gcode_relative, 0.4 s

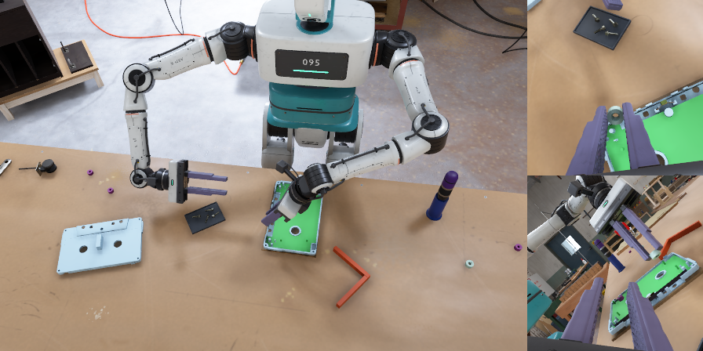R 409 -233 131, 1 100 0, 64 0 -77, 31. L 487 -82 104, -1 -52 -85, -95 28 -16, 20. Base. Camera 1151 72 1210, -59 -14 -80, -16 99 -5

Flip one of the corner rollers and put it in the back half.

T2 G91 G1 X22.7 Y-4.8 Z-11.9 A14.8 B-1.4 C-4.6 S0.0
